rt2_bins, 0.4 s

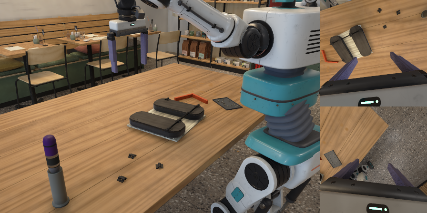R 262 -493 283, 0 0 -100, -70 -72 0, 112. L 398 433 308, 7 -3 -100, -18 98 -5, 128. Base. Camera -483 880 565, 76 -51 -40, -55 -83 0

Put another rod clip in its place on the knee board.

0 128 128 128 128 128 128 32 112 146 95 111 120 144 0 128 128 128
